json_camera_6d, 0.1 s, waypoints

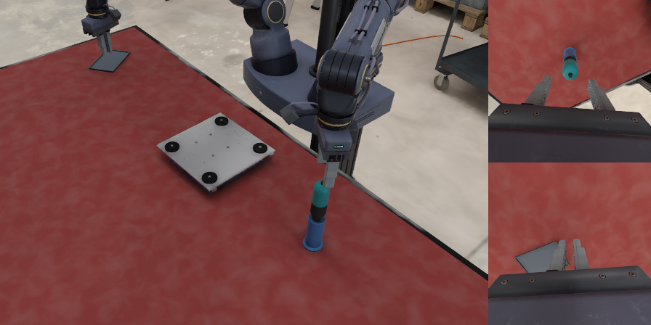R -457 -375 1533, 0 74 67, -53 56 -63, 12. L 164 14 928, -1 74 67, -4 -67 74, 62. Base. Camera 872, 0 -74 -67
{"right": {"position": [-0.457, -0.375, 1.533], "rotation": [0.845, 0.358, -0.397, -0.534, 0.564, -0.630], "gripper": 0.012}, "left": {"position": [0.164, 0.014, 0.928], "rotation": [-0.999, 0.024, -0.037, -0.044, -0.669, 0.742], "gripper": 0.062}, "base": [0.000, 0.000, 0.000]}

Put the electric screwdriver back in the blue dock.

{"done": true}
